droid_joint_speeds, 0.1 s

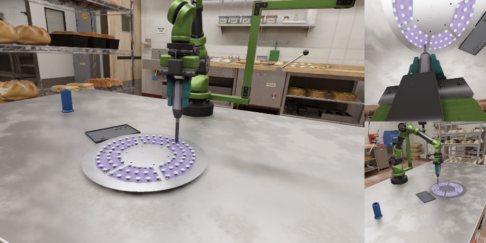R joints -1 21 13 103 -25 68 -8, 398 85 133, -1 0 -100, 10 -99 0, 30. Camera 933 319 263, -88 -36 -30, -39 92 5

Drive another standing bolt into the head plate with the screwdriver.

[0.00, 0.01, 0.00, 0.02, 0.01, -0.04, 0.02, 1.00]
